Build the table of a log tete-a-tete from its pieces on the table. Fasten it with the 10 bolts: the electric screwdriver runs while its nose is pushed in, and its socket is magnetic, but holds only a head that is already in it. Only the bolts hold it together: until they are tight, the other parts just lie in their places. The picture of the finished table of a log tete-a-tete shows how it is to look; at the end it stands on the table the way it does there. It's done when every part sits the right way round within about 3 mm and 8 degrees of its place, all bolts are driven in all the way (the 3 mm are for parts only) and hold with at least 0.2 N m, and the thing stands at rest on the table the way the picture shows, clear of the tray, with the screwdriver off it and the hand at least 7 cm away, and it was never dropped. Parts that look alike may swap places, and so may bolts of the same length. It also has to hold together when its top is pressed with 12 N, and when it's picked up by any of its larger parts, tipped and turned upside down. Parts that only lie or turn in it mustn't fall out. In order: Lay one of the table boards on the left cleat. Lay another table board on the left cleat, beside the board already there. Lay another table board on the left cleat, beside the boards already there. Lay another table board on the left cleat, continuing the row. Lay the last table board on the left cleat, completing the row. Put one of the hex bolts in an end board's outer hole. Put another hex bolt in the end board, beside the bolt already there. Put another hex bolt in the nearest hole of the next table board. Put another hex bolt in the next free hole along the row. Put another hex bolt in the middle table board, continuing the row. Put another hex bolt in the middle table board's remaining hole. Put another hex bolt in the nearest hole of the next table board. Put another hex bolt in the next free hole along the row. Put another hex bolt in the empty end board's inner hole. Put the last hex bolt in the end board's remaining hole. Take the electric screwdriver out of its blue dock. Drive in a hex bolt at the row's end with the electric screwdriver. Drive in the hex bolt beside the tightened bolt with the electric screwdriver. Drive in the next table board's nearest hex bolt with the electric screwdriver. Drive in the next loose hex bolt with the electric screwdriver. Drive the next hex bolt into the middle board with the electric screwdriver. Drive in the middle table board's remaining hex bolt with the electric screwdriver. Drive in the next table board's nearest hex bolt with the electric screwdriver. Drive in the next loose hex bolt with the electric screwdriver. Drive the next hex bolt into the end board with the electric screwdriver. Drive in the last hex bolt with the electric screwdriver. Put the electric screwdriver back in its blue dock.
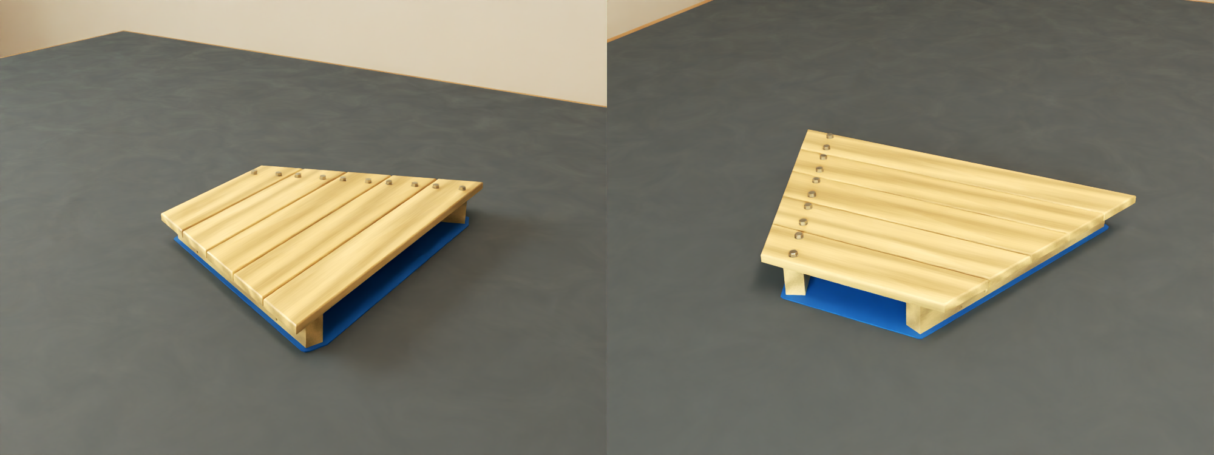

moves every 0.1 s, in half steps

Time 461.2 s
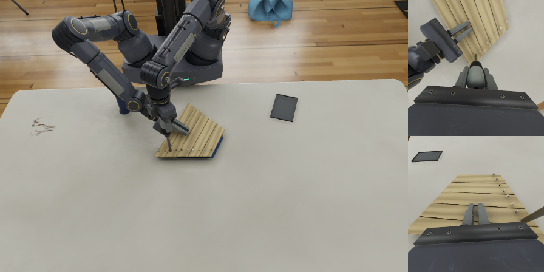C551 R476745451580557481476500403010e384650480 L461712429500600500559500419033e500630493

hold
hold
hold
hold
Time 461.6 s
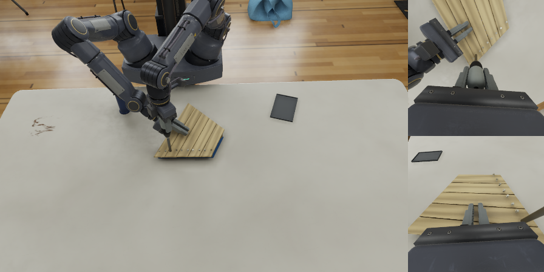C551 R476745451580557481476500403010e384650480 L461712429500600500559500420033e500630493

hold
L499512503
hold
hold
